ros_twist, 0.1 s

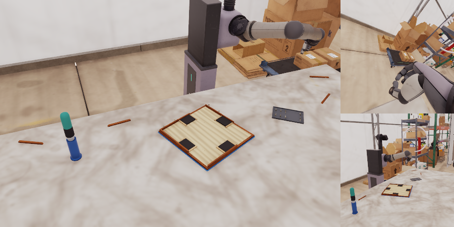R 466 -212 95, -16 19 -97, 73 69 1, 0, tips 15 31 88, 16 48 89, 6 37 58, -8 34 52. Base. Camera -854 -1491 914, 27 74 -61, 94 -35 0

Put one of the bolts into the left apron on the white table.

twist: {linear: {x: -0.081, y: -0.077, z: 0.004}, angular: {x: 0.05, y: 0.01, z: -0.11}}
gripper: {position: 0.004}
thumb: {thumb_x: 0.000, thumb_y: -0.026, thumb_z: 0.011}
index: {index_x: -0.004, index_y: 0.027, index_z: 0.014}
middle: {middle_x: 0.000, middle_y: 0.000, middle_z: 0.027}
ring: {ring_x: 0.000, ring_y: 0.000, ring_z: 0.021}
cmd_vel: {linear: {x: 0.000, y: 0.000}, angular: {z: 0.00}}
